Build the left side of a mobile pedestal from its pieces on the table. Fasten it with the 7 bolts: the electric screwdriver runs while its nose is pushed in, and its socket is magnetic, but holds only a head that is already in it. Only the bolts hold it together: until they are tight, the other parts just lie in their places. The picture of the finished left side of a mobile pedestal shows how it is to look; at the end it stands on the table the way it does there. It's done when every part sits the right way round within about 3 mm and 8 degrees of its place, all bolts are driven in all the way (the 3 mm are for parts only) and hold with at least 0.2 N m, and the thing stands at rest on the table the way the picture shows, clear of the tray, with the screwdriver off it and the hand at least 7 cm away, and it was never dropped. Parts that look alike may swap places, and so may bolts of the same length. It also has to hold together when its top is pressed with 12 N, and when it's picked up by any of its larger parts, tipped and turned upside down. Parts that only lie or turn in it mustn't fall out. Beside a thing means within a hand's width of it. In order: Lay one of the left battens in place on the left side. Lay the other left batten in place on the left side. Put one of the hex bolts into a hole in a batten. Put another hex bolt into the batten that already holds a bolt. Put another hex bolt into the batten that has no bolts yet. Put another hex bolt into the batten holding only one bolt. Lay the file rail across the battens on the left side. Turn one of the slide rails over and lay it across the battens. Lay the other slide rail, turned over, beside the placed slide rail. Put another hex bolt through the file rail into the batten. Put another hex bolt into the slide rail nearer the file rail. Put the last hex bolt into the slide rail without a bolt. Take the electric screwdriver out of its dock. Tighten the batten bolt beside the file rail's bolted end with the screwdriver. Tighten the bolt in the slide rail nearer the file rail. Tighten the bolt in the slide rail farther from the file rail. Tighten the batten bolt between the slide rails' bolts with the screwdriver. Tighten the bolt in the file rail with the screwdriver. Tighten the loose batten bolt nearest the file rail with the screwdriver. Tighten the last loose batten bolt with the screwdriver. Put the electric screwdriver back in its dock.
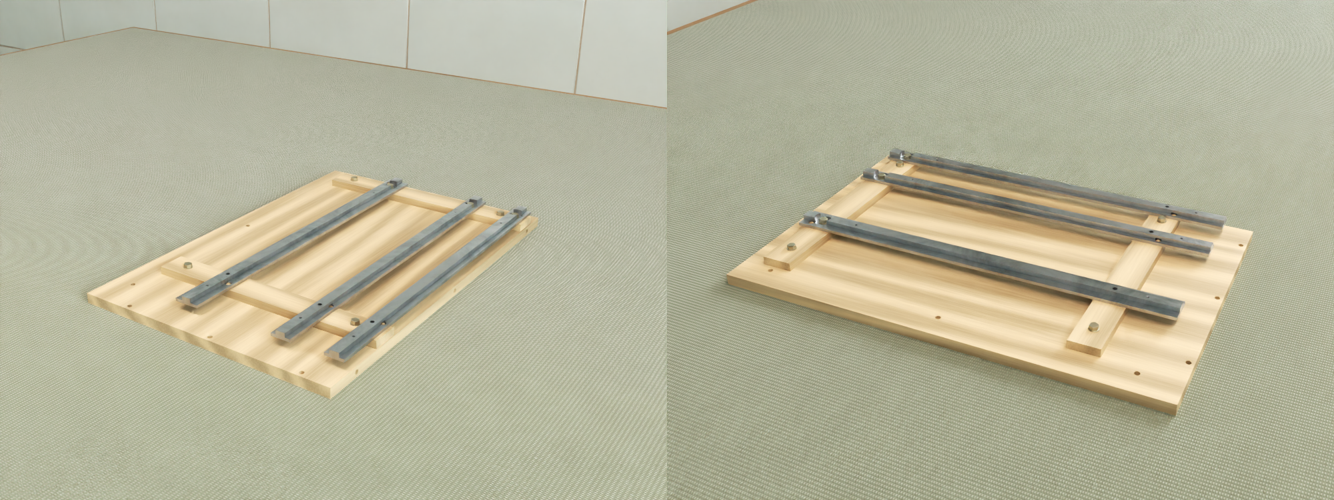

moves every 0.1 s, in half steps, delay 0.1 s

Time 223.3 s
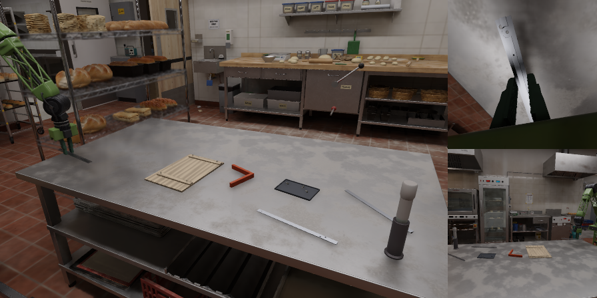C522 R310642580499600501561500579019e245482577

hold
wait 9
B505499502
B513496504
B522492507
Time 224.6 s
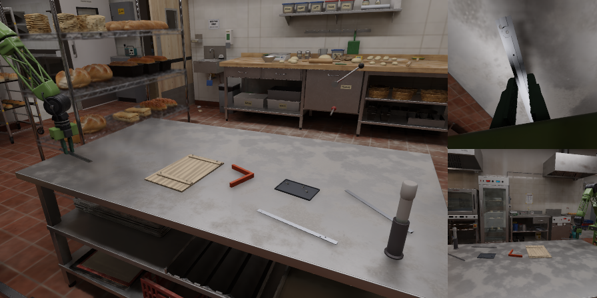C522 R312641581499600501561500580019e246482577

B531489510
B540487512
B547484514
B551481516
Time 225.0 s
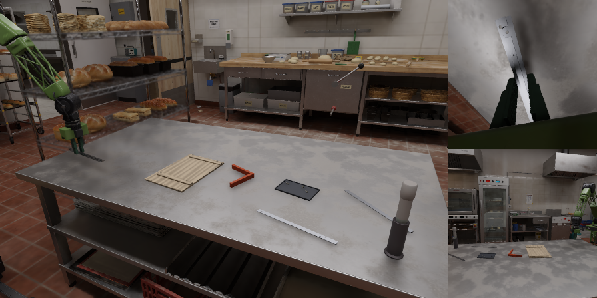C522 R326642580499600501558500581019e258482575

B555479518
B559477520
B561476520
B562474520
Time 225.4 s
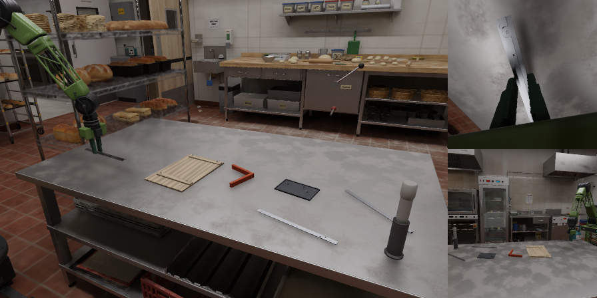C522 R349642580499600501553500585019e281482571

B560473520
B558473519
B554474518
B550475517
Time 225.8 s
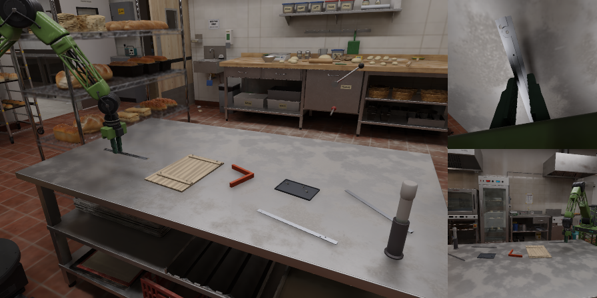C522 R373642579499600501548500588019e306482567

B544477515
B537480513
B530484510
B523488508
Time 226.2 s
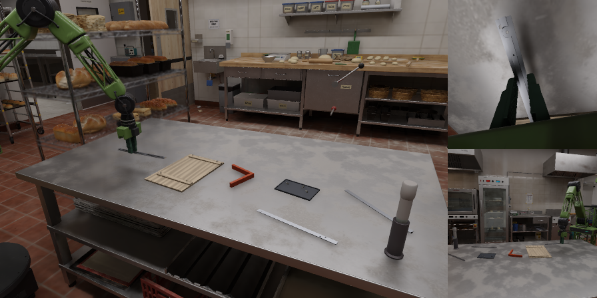C522 R389642579499600501544500590019e324482564

B514492505
B506496502
hold
hold
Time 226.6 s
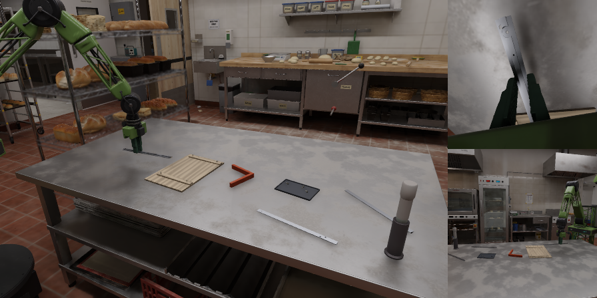C522 R394642579499600501543500590019e331482562

hold
hold
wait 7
R504500501500502500500
R512500498500510500500
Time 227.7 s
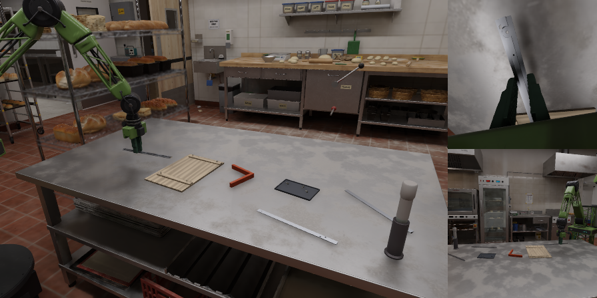C522 R394642579499600501543500590019e331482563

R527498496500520500500
R547496495500534498500
R564496493500548498500
R576498492500558500500
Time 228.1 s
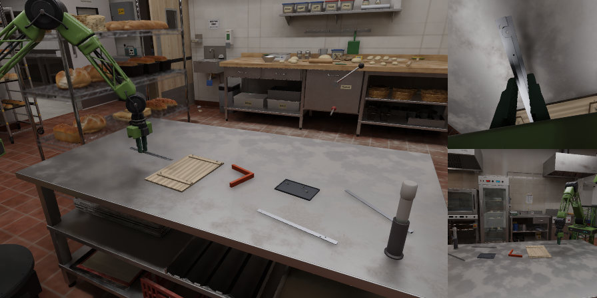C522 R402641578499600501561500579019e333484561

R584498494500564500500
R590498492500566498500
R592496491500566498500
R590496492500566498500
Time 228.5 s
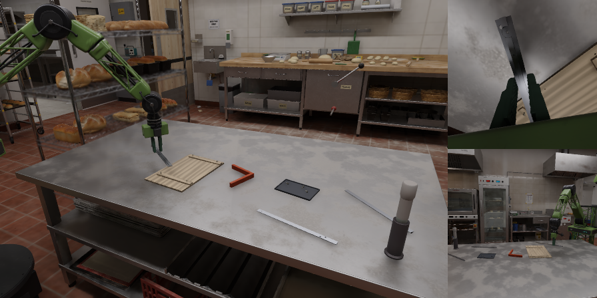C522 R421641576499600502592500540019e341493559

R588498494500566498500
R586500494500566498500
R588500494500566498500
R588500494500564498500
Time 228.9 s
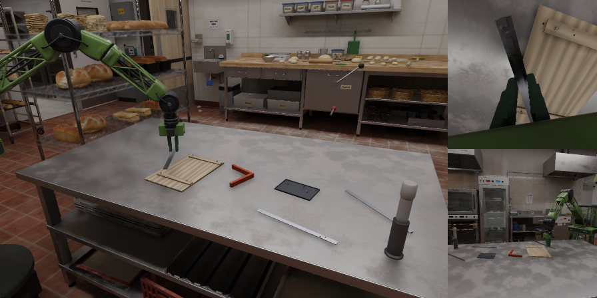C522 R441640574500600502599500489019e349505557

R579502495500558498500
R561506494500548498500
R543508496500534500500
R525510495498518500500
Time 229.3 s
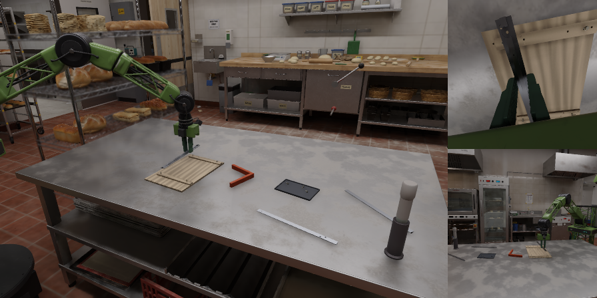C522 R456641573501600502587500450019e356518556

R512508498498508498500
hold
R500500500500500500500
hold
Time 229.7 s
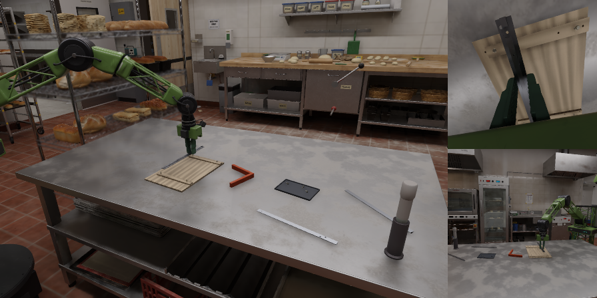C522 R459642572502600502584499445019e358522555

hold
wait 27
R498502498500500502500
R497506495
R493510491
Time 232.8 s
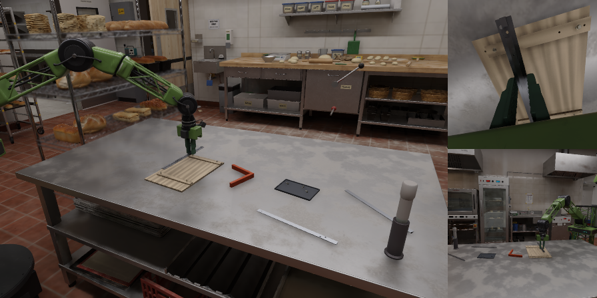C522 R459643572501600502584500445019e358523555

R490516486
R490522484
R490526486
R491522491
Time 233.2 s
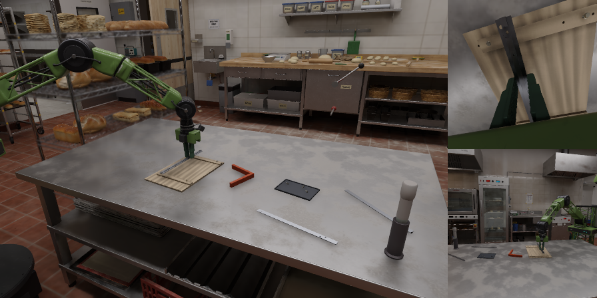C522 R457647569501600502584500445019e358523554

R495520495
R498518498
R500514498
R502510498
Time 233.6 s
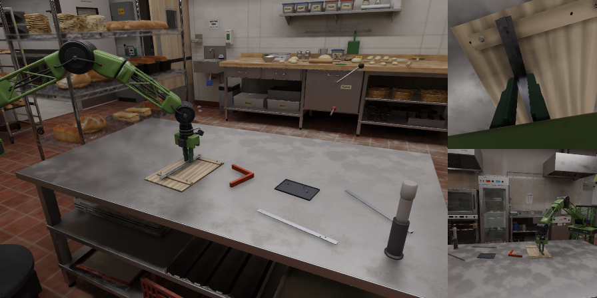C522 R456652568501600502584500445019e359525553

R502508500
R500506500
hold
R500502500
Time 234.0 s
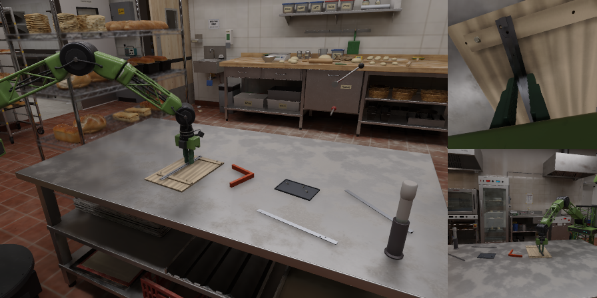C522 R456653568501600501584500445019e360526553

hold
hold
hold
hold
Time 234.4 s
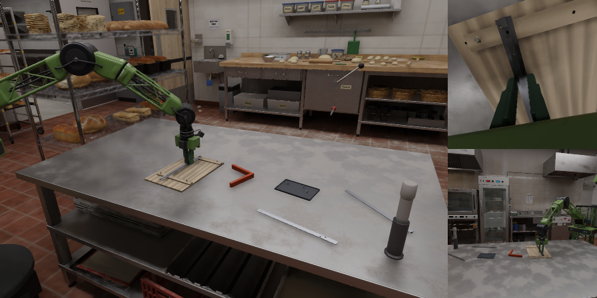C522 R456654568501600502584500445019e360526553

hold
hold
hold
hold
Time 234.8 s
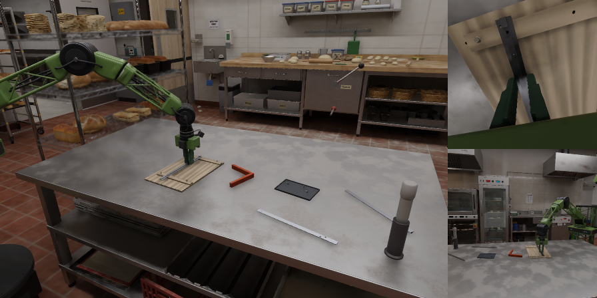C522 R456654568501600502584500445019e360526553

hold
hold
hold
hold
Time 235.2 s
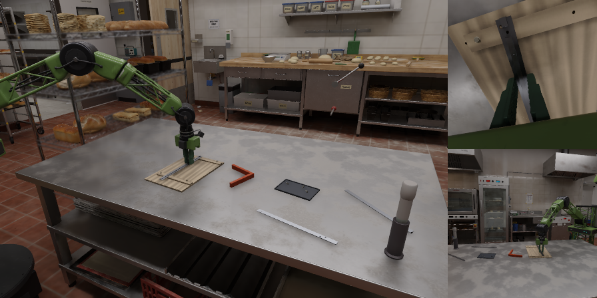C522 R456654568501600502584500445019e360526553

R500500500
R500498500
hold
R500500500500500500514
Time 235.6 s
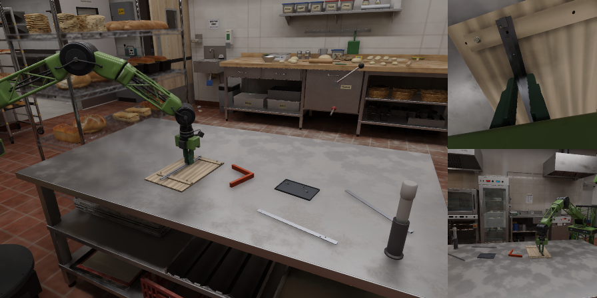C522 R456654568501600502584500445019e360526553

R500500500500500500505
hold
hold
R500498500
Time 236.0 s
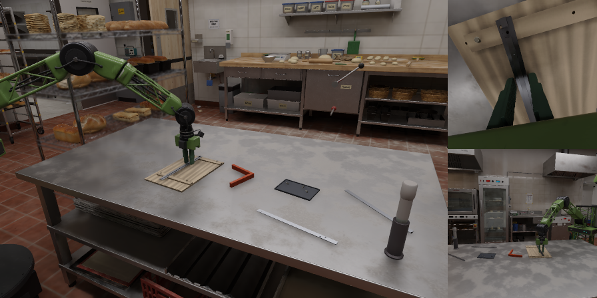C522 R456653568501600502584500445024e360526553

R500494500
R500486502
R503476506
R508464513500500500506
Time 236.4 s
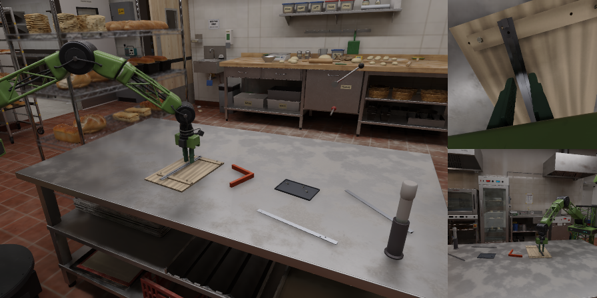C522 R456651568501600502584500445024e359525553

R513454522
R518450529500500500506
R520452531
R518460527
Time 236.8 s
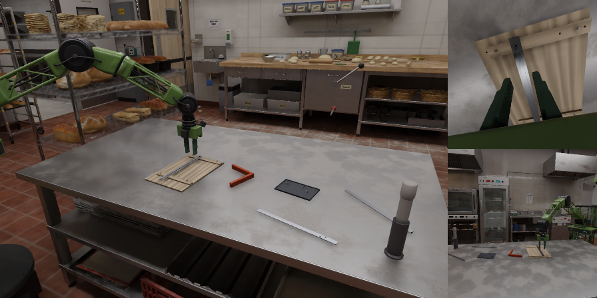C522 R459641573501600502584500445036e358523556

R513472520
R509484511
R505494505
hold
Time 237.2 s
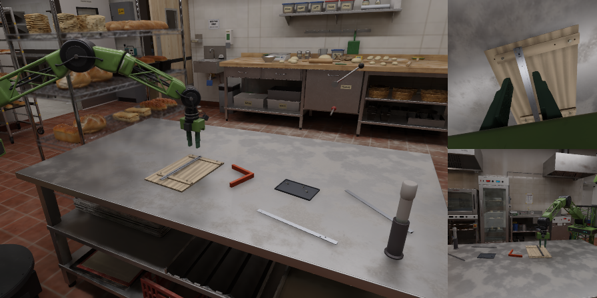C522 R462636577501600502584500445036e358524558

hold
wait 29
B503498500
B510494500
R500500500 B519489500
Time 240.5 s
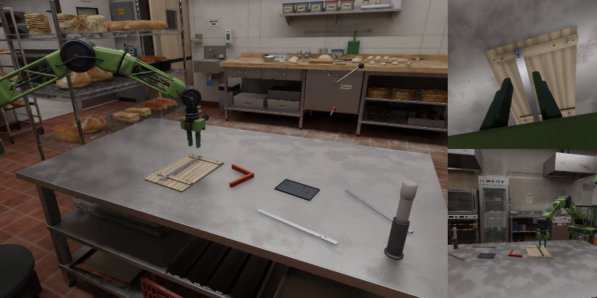C522 R463635577501600502584500445036e358524558

B529483500
B538478500
B545474500
B550471499
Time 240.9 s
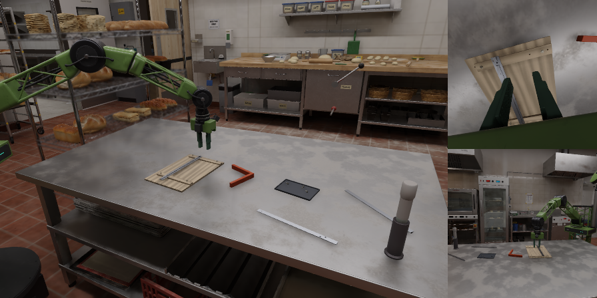C522 R478636569501600502584500445036e371524552

B553469499
B555468500
B556468500
B554469500
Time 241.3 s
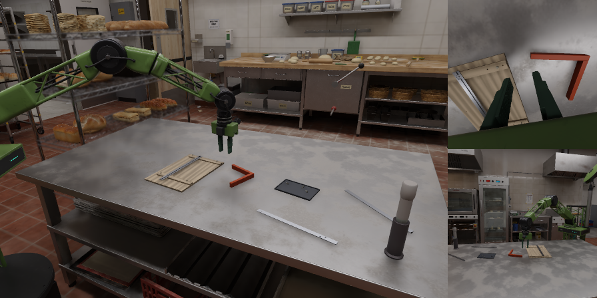C522 R502636556501600502584500445036e395524539

B550470500
B545473500
B540478500
B532482500
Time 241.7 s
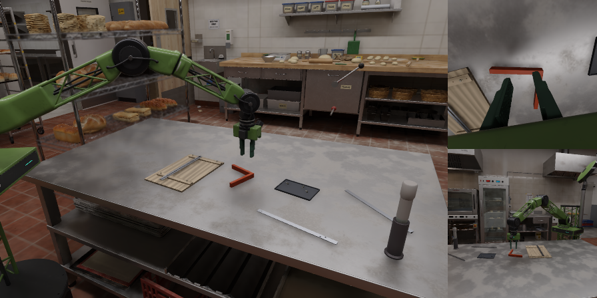C522 R525636545501600502584500445036e418524527

B522486500
B513492499
hold
hold
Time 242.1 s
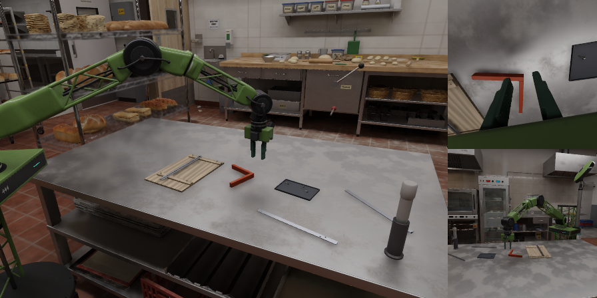C522 R534636540501600502584500445036e430524521

hold
hold
hold
hold
hold
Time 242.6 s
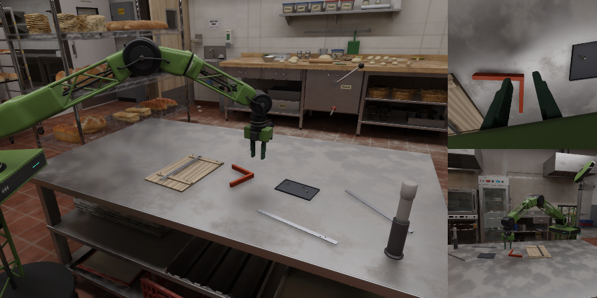C522 R534636540501600502584500445036e429524521

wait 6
R500500498
R501498490500494500500
R501496480500488500503
R502496460500476500500
